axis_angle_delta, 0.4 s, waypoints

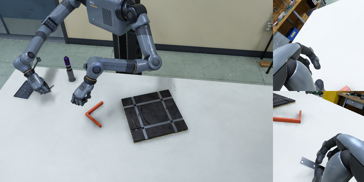R 581 -73 58, -36 22 -90, 52 85 0, 2, tips 17 32 107, 25 56 108, 6 44 69, -13 41 62. L 570 230 142, 0 0 -100, -99 15 0, 12, tips 18 -27 107, 26 -66 109, 6 -44 75, -13 -40 67. Base. Camera 1050 944 1087, -55 -41 -73, -59 81 0

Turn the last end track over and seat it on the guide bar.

right position: 0.5 1.7 1.7; rotation: 0.47 0.59 -0.65 20.2; gripper: 0.0; thumb: 0.0 0.2 -0.1; index: 0.0 -0.2 -0.1; middle: 0.0 0.0 0.0; ring: 0.0 0.0 0.0
left position: 0.1 -0.2 0.0; rotation: -0.37 -0.26 0.89 1.1; gripper: 1.2; thumb: 0.0 0.0 0.0; index: 0.0 0.0 0.0; middle: 0.0 0.0 0.1; ring: 0.0 0.0 0.0
base: 0.0 0.0 0.0
